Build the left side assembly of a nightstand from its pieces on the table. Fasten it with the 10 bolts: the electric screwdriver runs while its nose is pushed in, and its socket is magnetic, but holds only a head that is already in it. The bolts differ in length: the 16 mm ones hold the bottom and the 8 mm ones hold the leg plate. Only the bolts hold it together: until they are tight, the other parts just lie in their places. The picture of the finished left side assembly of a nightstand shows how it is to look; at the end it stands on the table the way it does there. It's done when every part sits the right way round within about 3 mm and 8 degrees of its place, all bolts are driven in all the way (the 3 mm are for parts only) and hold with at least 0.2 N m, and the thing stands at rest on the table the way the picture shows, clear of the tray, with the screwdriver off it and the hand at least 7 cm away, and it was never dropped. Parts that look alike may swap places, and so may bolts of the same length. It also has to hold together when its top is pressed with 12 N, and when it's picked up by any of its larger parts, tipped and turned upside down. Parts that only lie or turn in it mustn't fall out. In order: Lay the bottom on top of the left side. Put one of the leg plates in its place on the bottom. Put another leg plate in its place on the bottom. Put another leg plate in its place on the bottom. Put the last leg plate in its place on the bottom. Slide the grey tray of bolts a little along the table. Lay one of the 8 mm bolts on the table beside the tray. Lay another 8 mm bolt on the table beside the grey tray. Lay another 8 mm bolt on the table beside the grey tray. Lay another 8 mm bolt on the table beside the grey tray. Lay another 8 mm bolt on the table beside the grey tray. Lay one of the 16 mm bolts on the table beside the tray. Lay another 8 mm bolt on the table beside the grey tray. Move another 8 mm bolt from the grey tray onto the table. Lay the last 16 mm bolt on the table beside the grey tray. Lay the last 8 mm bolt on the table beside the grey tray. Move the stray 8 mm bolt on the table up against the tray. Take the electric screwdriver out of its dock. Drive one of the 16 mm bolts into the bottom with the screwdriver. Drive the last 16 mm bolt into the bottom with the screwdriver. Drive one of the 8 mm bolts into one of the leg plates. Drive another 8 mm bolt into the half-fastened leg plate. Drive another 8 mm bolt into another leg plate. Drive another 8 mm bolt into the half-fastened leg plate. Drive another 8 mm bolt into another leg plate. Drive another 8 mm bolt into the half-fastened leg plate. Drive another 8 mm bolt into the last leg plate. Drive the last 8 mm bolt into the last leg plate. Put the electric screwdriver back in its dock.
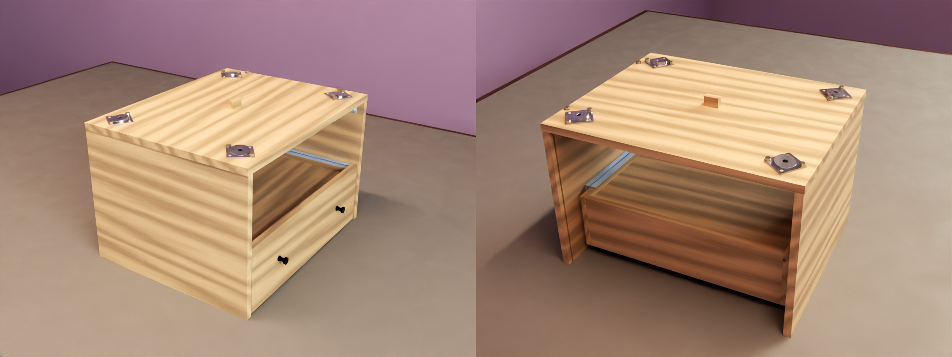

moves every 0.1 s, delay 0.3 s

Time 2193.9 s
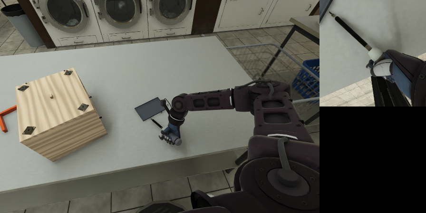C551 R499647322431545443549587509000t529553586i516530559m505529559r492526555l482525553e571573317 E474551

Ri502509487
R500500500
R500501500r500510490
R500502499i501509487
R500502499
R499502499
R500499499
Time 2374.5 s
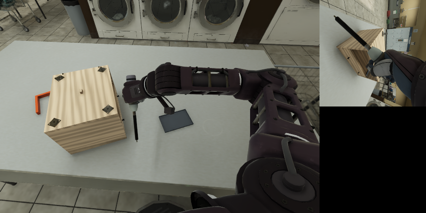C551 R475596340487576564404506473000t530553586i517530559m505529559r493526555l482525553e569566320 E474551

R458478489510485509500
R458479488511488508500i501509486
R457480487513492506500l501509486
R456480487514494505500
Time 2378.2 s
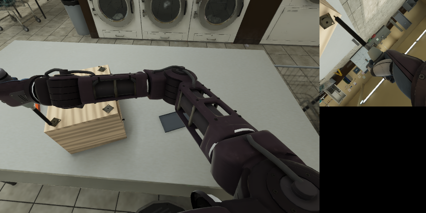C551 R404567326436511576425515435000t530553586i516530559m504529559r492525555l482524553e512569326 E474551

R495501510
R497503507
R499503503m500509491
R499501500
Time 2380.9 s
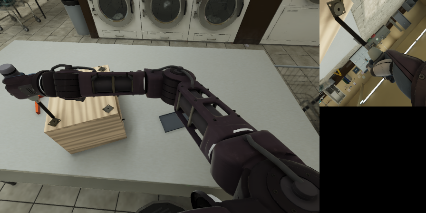C551 R401571335435511575426514434000t530553586i517530559m505529559r492526555l482525554e511569325 E474551

Ri500509487
hold
hold
hold
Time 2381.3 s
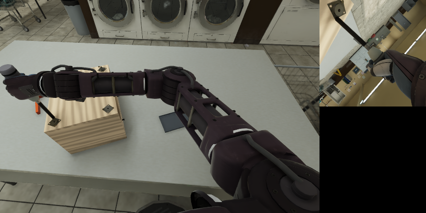C551 R401571335435511575426514434000t530553586i517530559m505529559r492526555l482525553e511569325 E474551

Ri501509487m500509491
hold
hold
R500501499
R500502499
R500503499
R499504499l501509486
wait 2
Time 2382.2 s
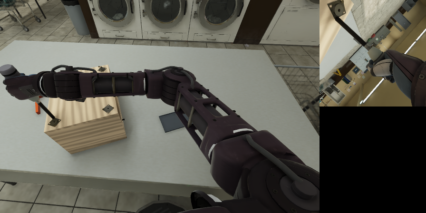C551 R401571335435511575426514434000t529553586i516530559m505529559r492526555l482525553e511569325 E474551

R500503499
R500504499
hold
hold
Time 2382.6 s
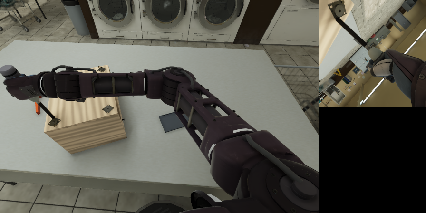C551 R400572335435511575426514434000t529553586i516530559m505529559r492526555l482525554e511569325 E474551

Rl500509486
Rm499509492
R499504498
hold
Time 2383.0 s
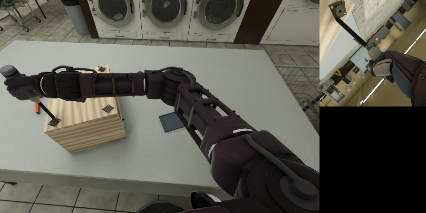C551 R401572335435511575426514434000t529553586i516530559m505529559r492526555l482525554e511570325 E474551

hold
hold
hold
hold
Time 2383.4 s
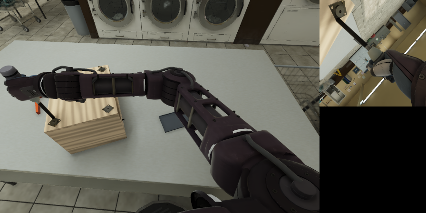C551 R400572335435511575426514434000t529553586i516530559m504529559r492526555l482525554e511570325 E474551

R500504499r500510490
hold
Rm500509491
Rr499510491
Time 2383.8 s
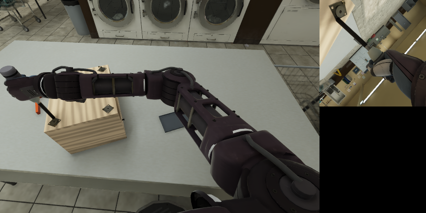C551 R400572335435511575426514434000t529553586i516530559m504529559r492526555l482525554e511570325 E474551

hold
hold
R499504499
Ri502509486r498511492l499508486
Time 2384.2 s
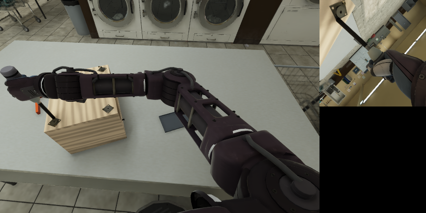C551 R401572335435511575426514434000t529553586i516530559m504529559r493525554l482525554e511570325 E474551

hold
hold
Rm501509492r499511493
hold
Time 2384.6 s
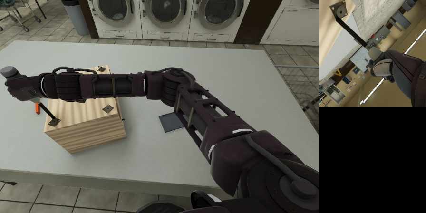C551 R400573335435511575426514434000t529553586i517530559m504529559r493525554l482525554e511570325 E474551

R500504499500501500500
Ri501509486l501509486
R500503498
hold
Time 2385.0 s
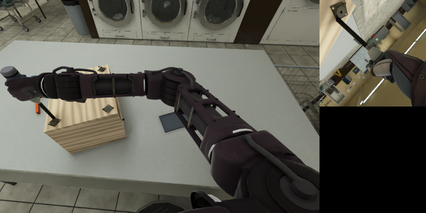C551 R400573335435511575426514434000t530553586i517530559m505529559r493525555l481525554e511570325 E474551

R499502499m499509491
R499498499
R500493498l500508485
R502488496
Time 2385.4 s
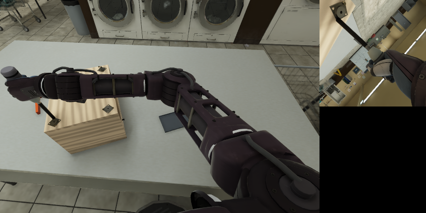C551 R401573335435511575426514434000t530553586i517530559m505529559r493525555l482525554e511570325 E474551

R503484495
R503490495
hold
Ri500509486
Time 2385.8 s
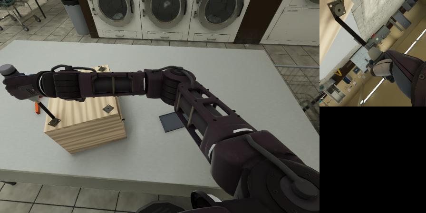C551 R401570334435511576426514435000t530553586i517530559m504529559r493525555l482525554e511568325 E474551

hold
hold
Rr498511493
hold
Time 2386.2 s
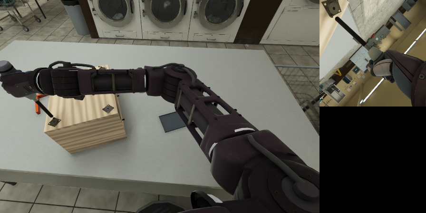C551 R402568334435511576426514435000t530553586i517530559m504529559r493525555l482525553e511567326 E474551

hold
hold
Ri501509486r499510491
Rm500509491
hold
hold
Rl501509485
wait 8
Rr499510491
hold
Rl500509486
hold
Rm500510492
hold
